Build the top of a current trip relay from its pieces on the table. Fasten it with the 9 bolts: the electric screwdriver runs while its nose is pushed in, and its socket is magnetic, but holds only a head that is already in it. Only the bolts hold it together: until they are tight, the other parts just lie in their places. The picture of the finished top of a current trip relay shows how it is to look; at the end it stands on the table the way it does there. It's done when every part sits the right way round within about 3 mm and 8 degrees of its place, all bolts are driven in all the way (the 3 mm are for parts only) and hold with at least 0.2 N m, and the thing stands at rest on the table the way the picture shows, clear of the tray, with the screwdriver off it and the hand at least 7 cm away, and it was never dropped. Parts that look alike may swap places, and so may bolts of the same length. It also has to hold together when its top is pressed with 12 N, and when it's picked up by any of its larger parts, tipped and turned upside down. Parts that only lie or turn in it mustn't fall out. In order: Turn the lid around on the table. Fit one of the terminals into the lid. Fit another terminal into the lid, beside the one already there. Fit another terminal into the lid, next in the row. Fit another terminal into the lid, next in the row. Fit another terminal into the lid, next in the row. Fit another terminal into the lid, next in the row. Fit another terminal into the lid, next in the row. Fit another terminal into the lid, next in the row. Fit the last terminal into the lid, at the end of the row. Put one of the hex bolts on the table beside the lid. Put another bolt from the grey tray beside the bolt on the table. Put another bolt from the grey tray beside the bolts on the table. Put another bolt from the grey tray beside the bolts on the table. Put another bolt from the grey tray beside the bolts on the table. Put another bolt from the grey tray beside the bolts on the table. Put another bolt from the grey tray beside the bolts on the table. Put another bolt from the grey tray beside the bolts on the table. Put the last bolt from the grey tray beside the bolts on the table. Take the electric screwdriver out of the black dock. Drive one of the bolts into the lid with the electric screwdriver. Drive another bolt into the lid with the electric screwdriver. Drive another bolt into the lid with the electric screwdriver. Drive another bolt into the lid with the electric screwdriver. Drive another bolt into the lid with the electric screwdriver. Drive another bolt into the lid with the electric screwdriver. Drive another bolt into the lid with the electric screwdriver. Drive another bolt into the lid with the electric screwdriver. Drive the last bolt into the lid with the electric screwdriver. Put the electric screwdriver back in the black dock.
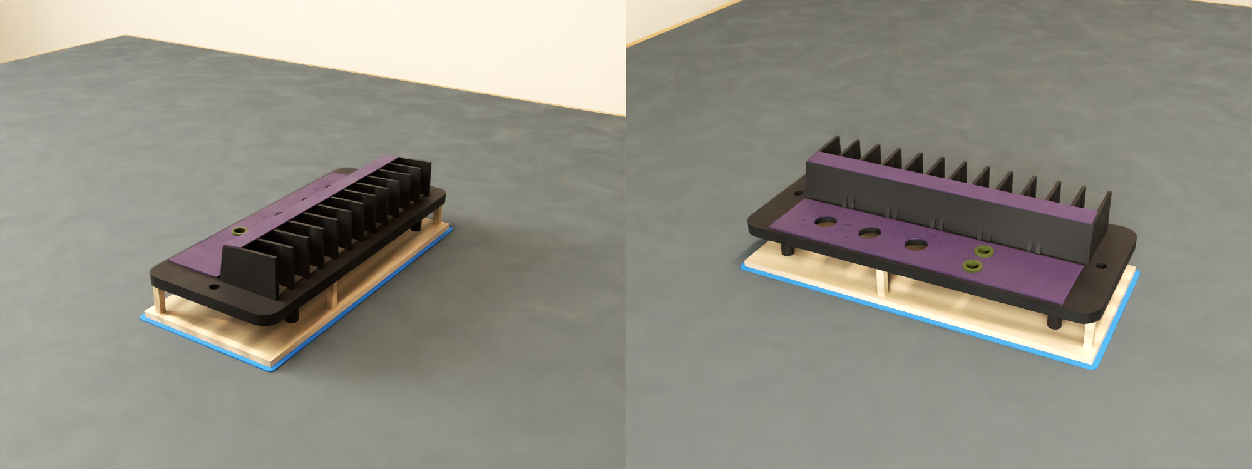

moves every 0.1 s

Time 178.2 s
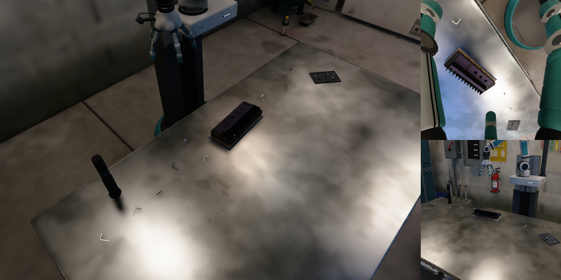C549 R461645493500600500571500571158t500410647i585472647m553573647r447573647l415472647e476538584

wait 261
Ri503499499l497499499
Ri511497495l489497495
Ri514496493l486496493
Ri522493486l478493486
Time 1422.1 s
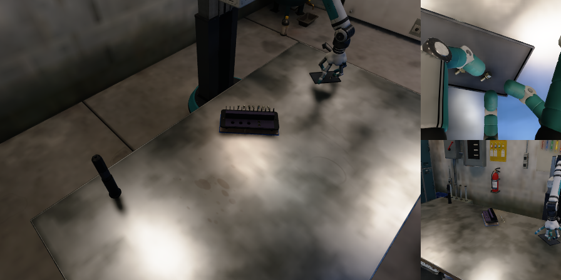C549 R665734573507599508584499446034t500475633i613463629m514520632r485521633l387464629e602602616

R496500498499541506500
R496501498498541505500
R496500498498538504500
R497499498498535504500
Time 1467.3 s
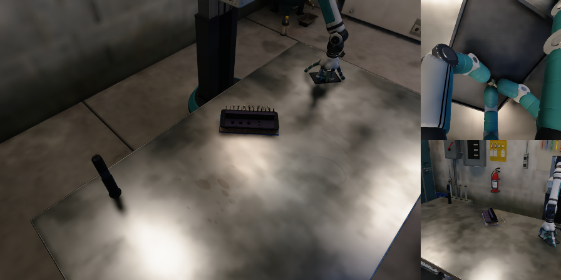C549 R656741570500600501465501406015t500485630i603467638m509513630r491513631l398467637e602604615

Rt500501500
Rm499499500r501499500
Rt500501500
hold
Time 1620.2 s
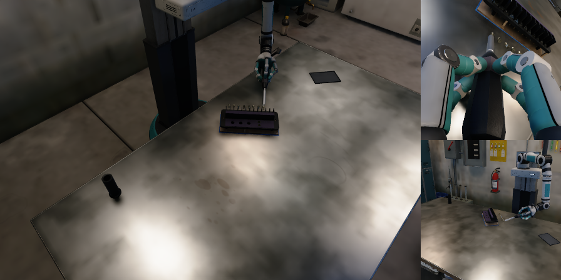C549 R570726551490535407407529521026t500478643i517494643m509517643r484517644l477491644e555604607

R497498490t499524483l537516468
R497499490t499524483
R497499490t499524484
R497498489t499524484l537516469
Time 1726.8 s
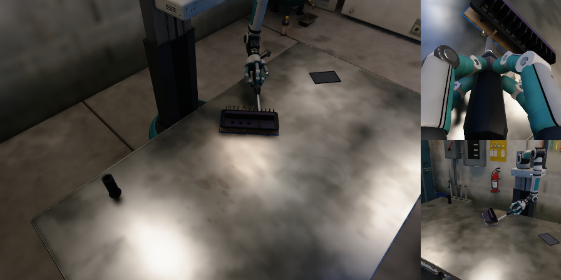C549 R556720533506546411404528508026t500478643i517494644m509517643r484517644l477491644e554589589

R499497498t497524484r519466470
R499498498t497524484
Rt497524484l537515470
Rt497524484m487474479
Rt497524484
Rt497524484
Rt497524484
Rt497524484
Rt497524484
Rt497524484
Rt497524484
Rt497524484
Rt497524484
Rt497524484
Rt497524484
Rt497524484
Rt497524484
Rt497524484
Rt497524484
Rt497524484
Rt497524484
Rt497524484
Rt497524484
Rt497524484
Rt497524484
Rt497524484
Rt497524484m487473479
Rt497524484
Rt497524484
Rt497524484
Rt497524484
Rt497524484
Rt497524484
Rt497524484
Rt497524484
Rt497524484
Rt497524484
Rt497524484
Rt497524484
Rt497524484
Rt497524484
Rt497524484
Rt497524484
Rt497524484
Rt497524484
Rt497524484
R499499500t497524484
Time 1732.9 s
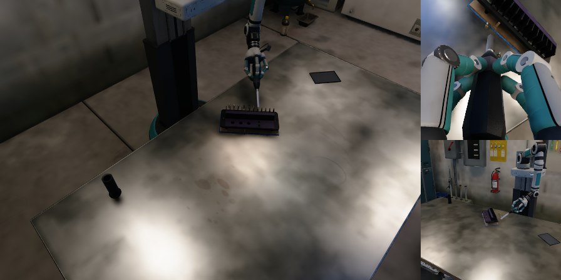C549 R556715539505556417404526511026t500478643i517494644m509517643r484517644l477491644e551578591

Rt497524484
Rt497524484r519465469
Rt497524484
Rt497524484
Rt497524484r519466470
Rt497524484
Rt497524484
Rt497524484r519465469
Rt497524484
Rt497524484
Rt497524484r519466470
Rt497524484i472511478
Rt497524484
Rt497524484r519465469
Rt497524484
Rt497524484
Rt497524484r519466470
Rt497524484
Rt497524484
Rt497524484r519465469
Rt497524484
Rt497524484
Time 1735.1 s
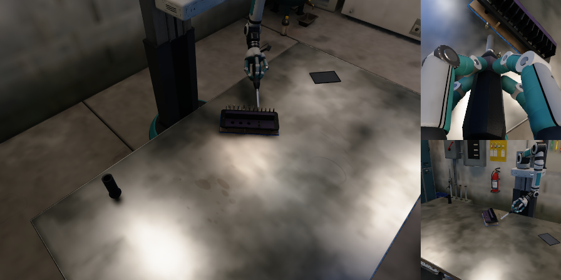C549 R556715539505556417404526511026t500478643i517494644m509517643r484517644l477491644e551578591

Rt497524484r519466470
Rt497524484
Rt497524484
Rt497524484r519465469
Rt497524484
Rt497524484
Rt497524484r519466470
Rt497524484
Rt497524484
Rt497524484r519465469
Rt497524484
Rt497524484
Rt497524484r519466470
Rt497524484
Rt497524484
Rt497524484r519465469
Rt497524484
Rt497524484
Rt497524484r519466470
Rt497524484
Rt497524484
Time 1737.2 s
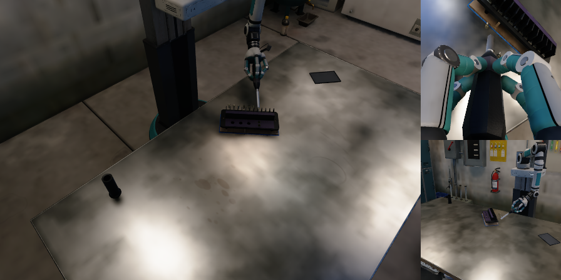C549 R556715539505556417404526511026t500478643i517494644m508517643r484517644l477491644e551578591

Rt497524484r519465469
Rt497524484m486473478
Rt497524484
Rt497524484r519466470l537514470
Rt497524484
Rt497524484
Rt497524484r519465469l537515470
Rt497524484
Rt497524484
Rt497524484r519466470
Rt497524484m487473478
Rt497524484
Rt497524484r519465469
Rt497524484
Rt497524484
Rt497524484r519466470
Rt497524484
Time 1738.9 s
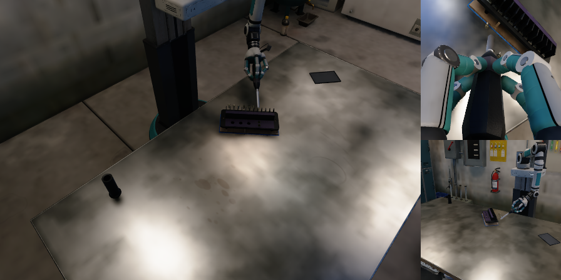C549 R556715539505556417404526511026t500478643i517494644m508517643r484517644l477491644e551578591

Rt497524484
Rt497524484
Rt497524484r519465469
Rt497524484
Rt497524484
Rt497524484r519466470
Rt497524484
Rt497524484
Rt497524484
Rt497524484r519465469
Rt497524484
Rt497524484
Rt497524484r519466470
Rt497524484
Rt497524484
Rt497524484r519465469
Rt497524484
Rt497524484
Rt497524484r519466470
R499495501t497524484
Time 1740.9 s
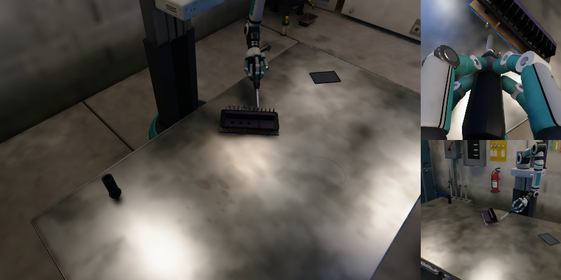C549 R556715539505556417404526511026t500478643i517494644m508517643r484517644l477491644e551578591

R499492500t497524484
R499488499t497524484
R500484496501502499500t497524484r520465469
R506477490507512491500t497524484
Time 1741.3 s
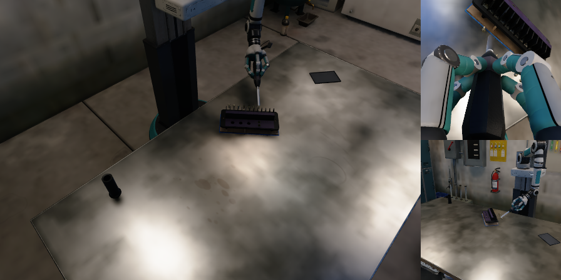C549 R556710538504557418405527514026t500478643i517494644m508517643r484517644l477491644e550574591

R513471483513522483500t497524484r519466470
R513471479515525481500t497524484
R510473478514523482500t497524484l537515469
R508474478513522483500t497524484r520465469
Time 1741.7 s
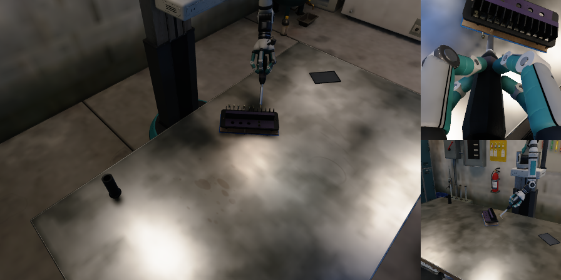C549 R562699530495574433426543552026t500478643i517494644m508517643r484517644l477491644e539557580

R506474478513522483500t497524484
R503475477513521484500t497524484r519466470
R499477476513521484500t497524484
R497481476512520484500t497524484
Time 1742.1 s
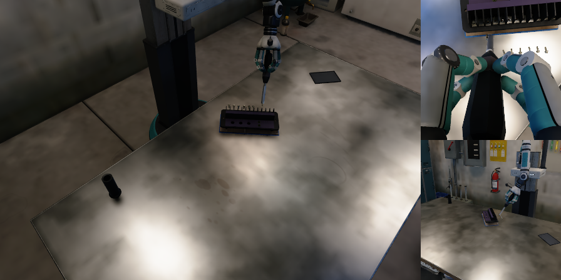C549 R563691522495585448454544577026t500478643i517494644m508517643r484517644l477491644e526545571

R496485476510518486500t497524484r519465469
R496489479508513490500t497524484
R496493484505509493500t497524484
R496497490502505496500t497524484l537516469
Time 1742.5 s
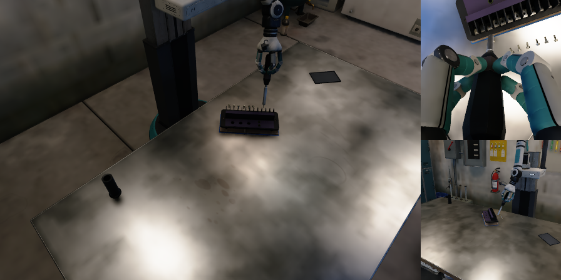C549 R562687513499592460479539590026t500478643i517494644m508517643r484517644l477491644e519542565

R498498495t497524484
R499498498500500500500t497524484
Rt497524484r519466470
Rt497524484
Rt497524484l537515469
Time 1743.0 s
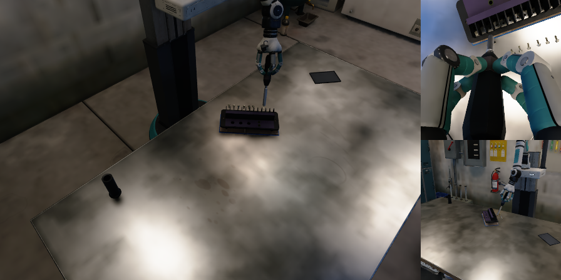C549 R562687512499592461480538590026t500478643i517494644m508517643r484517644l477491644e518542564

Rt497524484r519465469
Rt497524484
Rt497524484
Rt497524484
Rt497524484
Rt497524484
Rt497524484
Rt497524484
Rt497524484
Rt497524484
Rt497524484
Rt497524484
Rt497524484
Rt497524484
Rt497524484
Rt497524484
Rt497524484
Rt497524484
Rt497524484
Rt497524484
Rt497524484
Rt497524484
Rt497524484
Rt497524484
Rt497524484
Rt497524484
Rt497524484
Rt497524484
Rt497524484
Rt497524484
Rt497524484
Rt497524484
Rt497524484
Rt497524484
Rt497524484
Rt497524484
Rt497524484
Rt497524484
Rt497524484
Rt497524484
Rt497524484
Rt497524484
Rt497524484
Rt497524484
Rt497524484
Rt497524484
Rt497524484
Rt497524484
Rt497524484
Rt497524484
Rt497524484
Rt497524484
Rt497524484
Rt497524484
Rt497524484
Rt497524484
Rt497524484
Rt497524484
Rt497524484
Rt497524484
Rt497524484
Rt497524484
Rt497524484
Rt497524484
Rt497524484
Rt497524484
Rt497524484
Rt497524484
Rt497524484
Rt497524484
Rt497524484
Rt497524484
Rt497524484
Rt497524484
Rt497524484
Rt497524484
Rt497524484
Rt497524484
Rt497524484m488472479
Rt497524484
Rt497524484
Rt497524484r520465469
Rt497524484
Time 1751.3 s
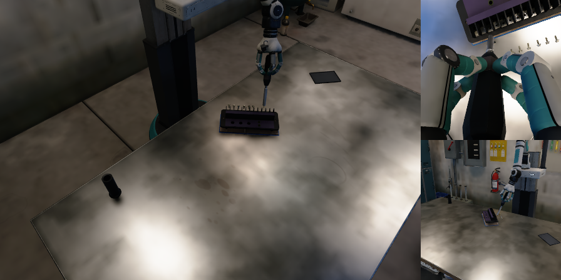C549 R562687512499592461479538590026t500478643i517494644m509517643r484517644l477491644e518542564

Rt497524484
Rt497524484l538515468
Rt497524484
Rt497524484
Rt497524484l538515469
Rt497524484
R498499500t497524484
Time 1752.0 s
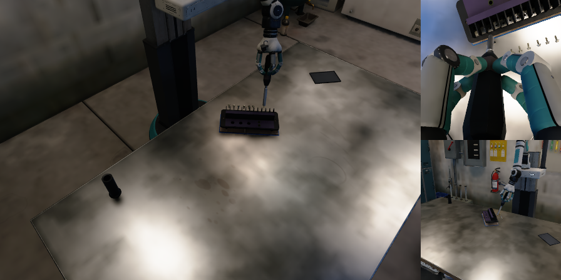C549 R562687512499592461479538590026t500478643i517494644m509517643r484517644l477491644e518542564

R497501497t497524484
R497503493t497524484
R497504491500501499500t497524484
R497505490t497524484m487473479
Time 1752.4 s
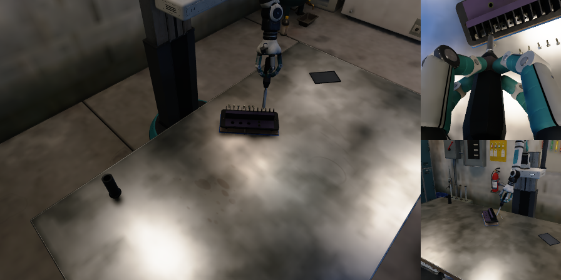C549 R562689509499592461480538590026t500478643i517494644m509517643r484517644l477491644e519543562

R498504491t497524484r519465469
R498502493t497524484
R498501496t497524484
R498502498t497524484
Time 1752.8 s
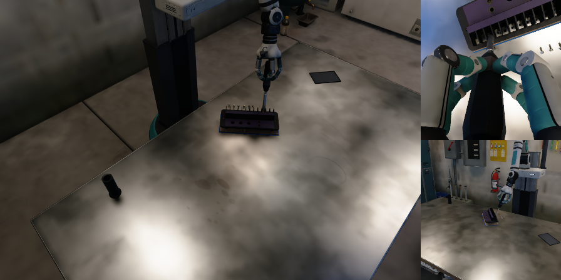C549 R561691506500592461480538590026t500478643i517494644m509517643r484517644l477491644e520545560

R498502500t497524484
R499501502t497524484
R499501503t497524485
R498501503t497524485
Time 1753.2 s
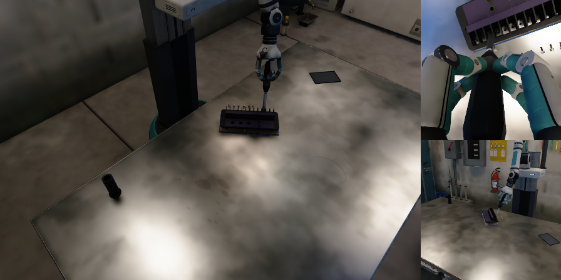C549 R562692507500592460480539590026t500478643i517494644m509517643r484517644l477491644e520546560

R498500503t497524484
R498498502501500500500t497524484
R497495494506500499500t497524484m487473478
R497492486510500499500t497523484
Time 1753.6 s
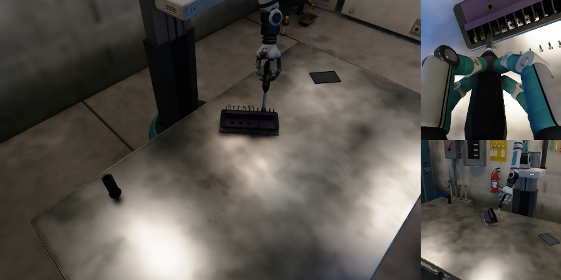C549 R561692507499592462480538591026t500479643i517494644m509517643r484517645l477491644e519545559

R496492481512500498500t497523484
R496493481512500498500t497523484l538514468
R497495482511500498500t497523485
R498497483511499499500t497523485
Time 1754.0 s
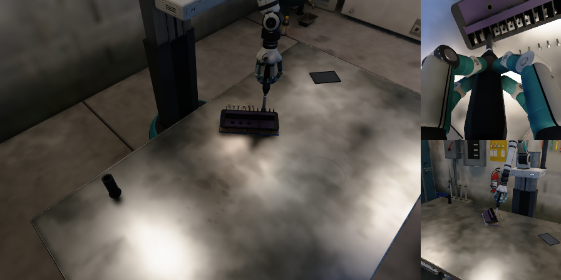C549 R560690499502598479481521596026t500479643i517494644m509517643r484517644l477491644e515546553

R498497483510499499500t497523485l538515468
R498496484509500499500t497523485
R497496486508500499500t497523485i472512478
R497497486508500498500t497523484r519465468
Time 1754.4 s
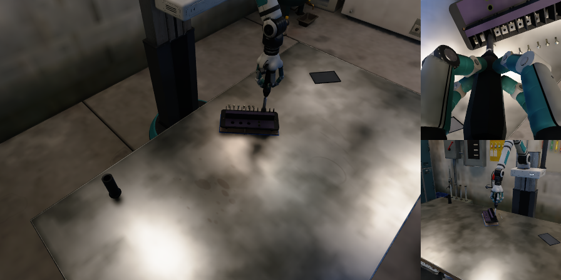C549 R560690493502600493481507598026t500478643i517494644m509517643r484517644l477491644e513550547

R497497487507500498500t497523484
R497498489505500499500t497523485
R498498494t497523485
R499499499501500500500t497523484
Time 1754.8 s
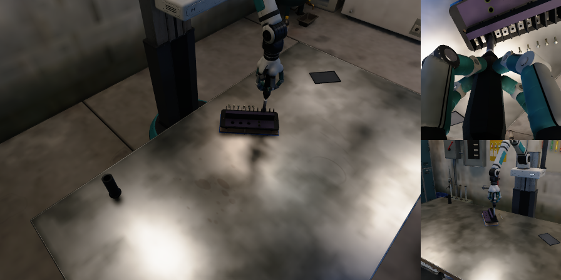C549 R560690489504600501481500598026t500478643i517494644m509517643r484517644l477491644e512553542

R499498502t497524484
R499497503t497524484
Rt497523484
Rt497523484
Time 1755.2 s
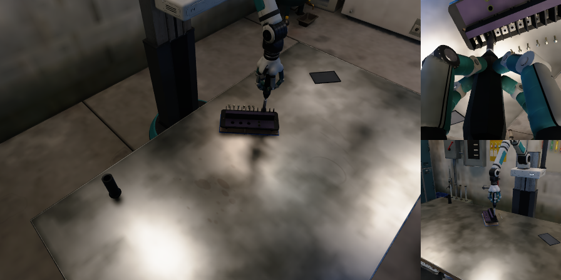C549 R560689489504600501481499598026t500478643i517494644m509517643r484517644l477491644e512553543

Rt497523484
Rt497523484
Rt497523484
Rt497523484
Rt497523484m486473478
R499499501t497523484
R499501501t497523484
R499504500t497523485
R499505500t497523485
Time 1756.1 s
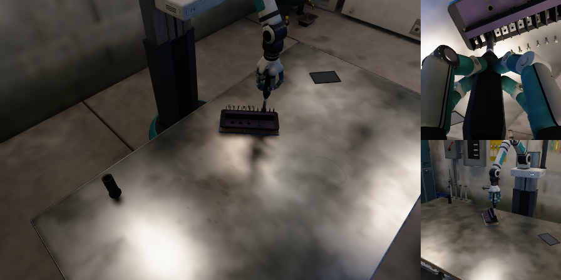C549 R560690489504600501481499598026t500478643i517495644m508517643r484517644l477491644e513553542

R498506501t497523485l538514469
R498505501t497523484r519465469l537514469
Rt497523485
R498504502t497523485
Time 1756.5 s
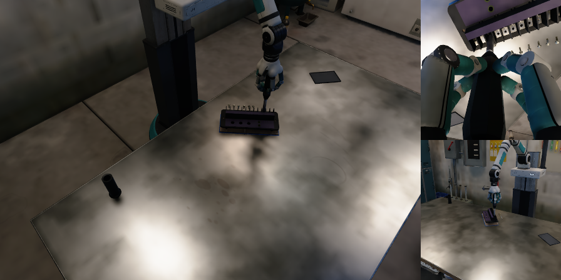C549 R560691489504600501481500598026t500478643i517495644m508517643r484516644l477491644e513554542

R497505502t497523485i472511478
R497505502t497523485l537515469
R498506502t497523484r520466469
Rt497523485m487473479l537515470
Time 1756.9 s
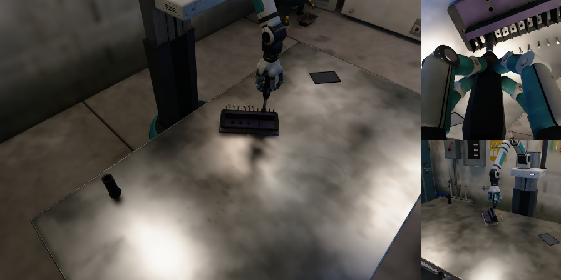C549 R560692489504600501481500598026t500478643i516495643m508517643r484516644l477491644e513554542

Rt497523485
Rt497523485
R497506502t497523484l537515469
Rt497523484
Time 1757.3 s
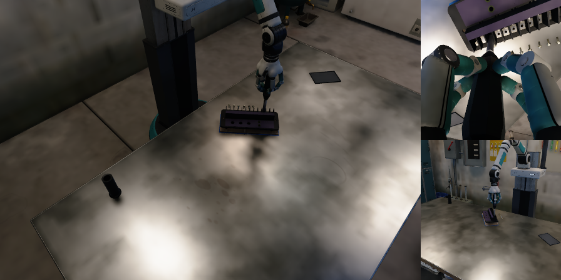C549 R560692489504600501481500598026t500479643i516495643m508517643r484517644l477491644e513554542

Rt497523485r519466470
Rt497523485l537515470
R497506502t497523485
Rt497523485
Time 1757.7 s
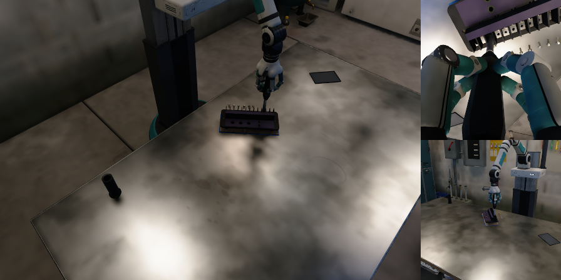C549 R560692489504600501481500598026t500478643i516495643m508517643r484517644l477491644e513554542

R498506502t497523485
Rt497523485
R497506502t497523485
R497506502t497523485
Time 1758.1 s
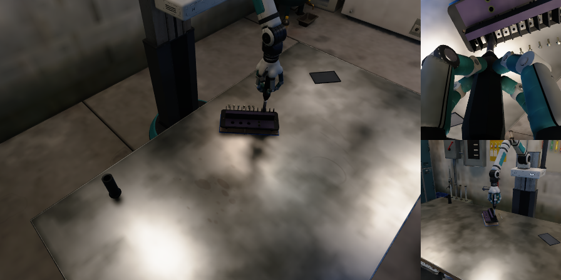C549 R560692489504600501481500598026t500478643i516495643m508517643r484517644l477491644e513555541

Rt497523485
R497506503t497523485
Rt497523485
R497506502t497523485
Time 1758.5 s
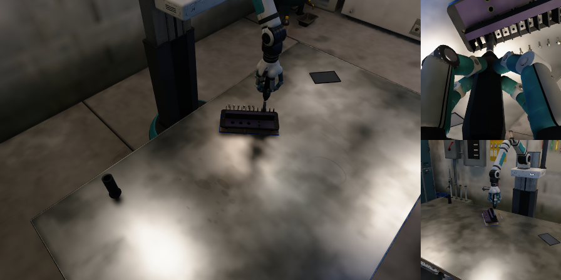C549 R560693489504600501481500598026t500479643i516495643m508517643r484517644l477491644e513555541

Rt497523485
R497507502t497523485
Rt497523485m488473479
Rt497523485
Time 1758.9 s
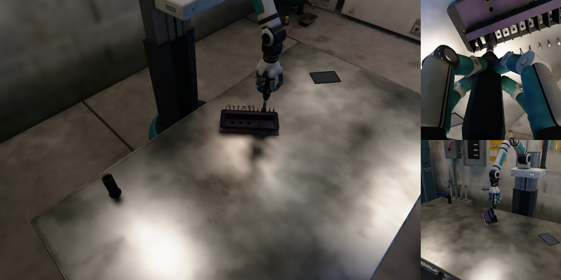C549 R560693489504600501481500598026t500479643i516495643m508517643r484517644l477491644e513555541

Rt497523485
Rt497523485
R497506502t497523485i473516478m483477479r515463469l542510463
Rt497523484i473520477m479479479r511461469l542505463
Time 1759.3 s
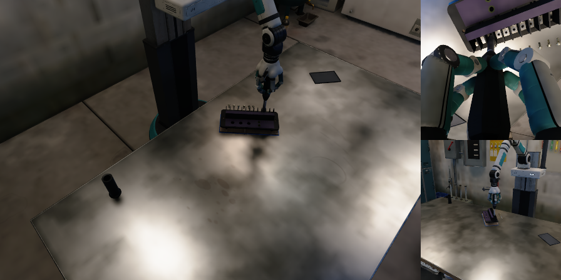C549 R560693489504600501480500598026t500478643i517489644m514513643r491519643l478496643e513555541

Rt497523485l538505470
Rt497524485r511463472l537507472
Rt497523485r514465472l537510471
Rt497523485i474515479m486475480l538513471
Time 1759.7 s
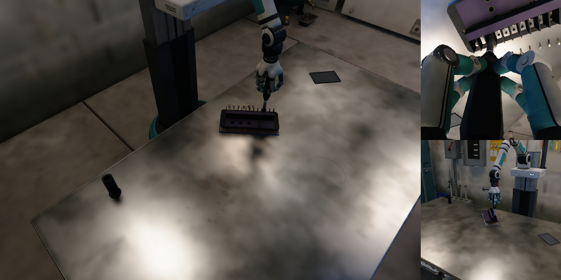C549 R560693489504600501481500598026t500478643i516495643m506517642r482515644l477489644e513555541

Rt497523486i474513480
R498504502t497522486i476512481m490475482r519468473l537515471
R499501502500500502500t497521487i477511482m491475483r518469474l536515472
R501499501500500503500t499511494i487506492m495487493r510482489l521508489
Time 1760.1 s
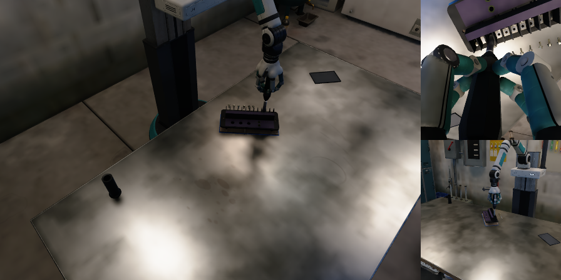C549 R560693489504600501481500598026t500478643i516495643m506517642r481515644l476489644e513555542

R502496500499500503500t500501500i499500500m499500500r500499500l501500500
R501496499499500503500t500499500i500501500m500501500r500499500l500499500
Ri500501500r500499500l501500500
Ri500501499m500499499
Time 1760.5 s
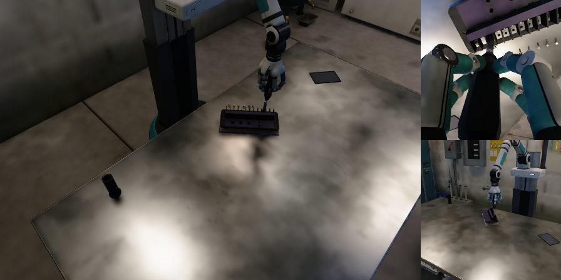C549 R561691489500600500481500598030t500476644i517494644m506519643r480517645l474488646e514555542

Ri499501499
Rt500505499i490504495m500489497r513492494l513508494
Rt500517491i475508483m491477485r522479482l528513482
Rt500526484i465512470m483469473r528470470l538516470
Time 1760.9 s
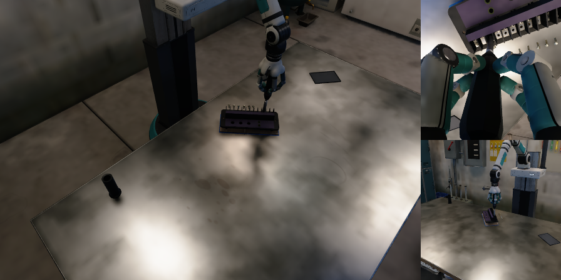C549 R561691489500600500481500598029t500476644i517494644m508517643r483517645l475489645e514555542

Rm481471473r524470471l537513472
Rr522470472
Ri466513470r521469472l536512473
R499498501
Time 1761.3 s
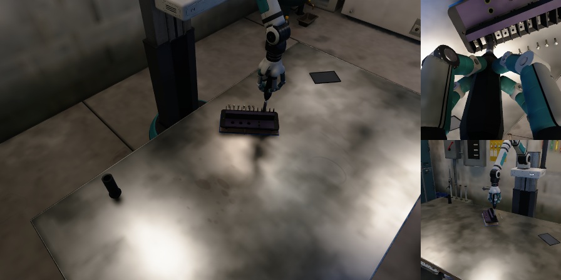C549 R561692489500600500481500598026t500478643i516494643m507516642r485517644l476490644e514555542

R499497502m482472474l537512473
R499495502
R499493501i467513471
R499491500l537513472
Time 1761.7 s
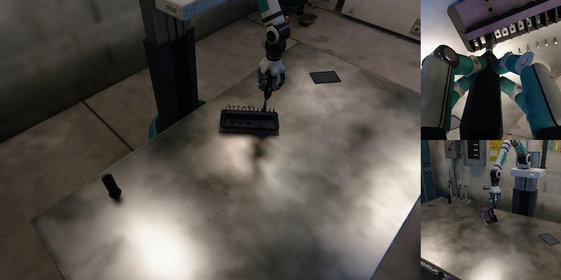C549 R561691489500600500481500598026t500478643i515495643m506517642r483516644l476489645e514554543

R499491500r523470471
R498493500
hold
R499497500i468511472r524470471
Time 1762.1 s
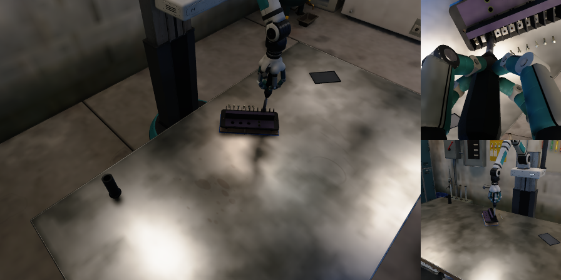C549 R561689489500600500481501598026t500478643i515495643m505517642r482516644l476489645e514553544

R499498500
hold
hold
hold
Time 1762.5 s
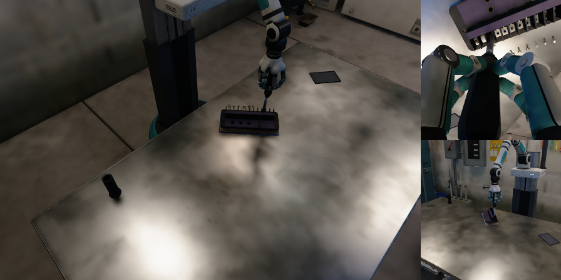C549 R561689489500600500481500598026t500478643i515495643m505517642r482515644l476488645e514553543

hold
Rr523470471l537515471
hold
hold
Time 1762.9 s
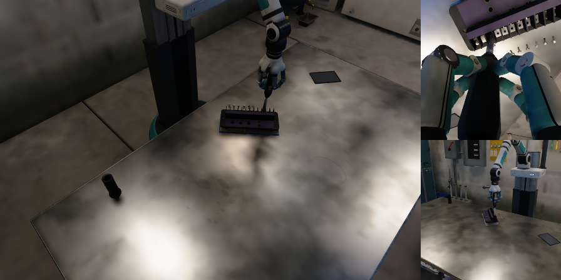C549 R561689489500600500481500598026t500478643i515495643m505517642r482515644l476489645e514553543

hold
Ri468510472
hold
R499497501
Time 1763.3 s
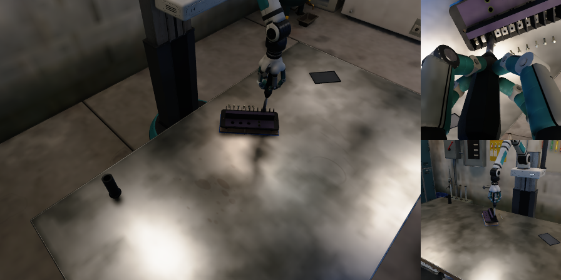C549 R561689489500600500481500598026t500478643i515495643m505517642r482515644l476489645e514553543

R499496503
R501495510499498501500
R505495520495495504500
R508498530489492507500
